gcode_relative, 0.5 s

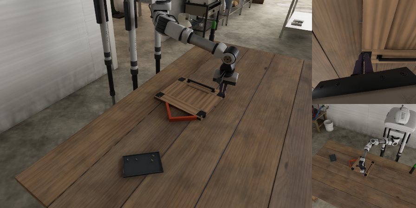R 800 -262 53, -3 17 -98, -99 -17 0, 5. Base. Camera 1021 -1238 672, -44 67 -60, 83 55 0

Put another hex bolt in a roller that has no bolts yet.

G91 G1 X0.3 Y-1.6 Z-16.7 A0.2 B0.1 C0.0 S4.5
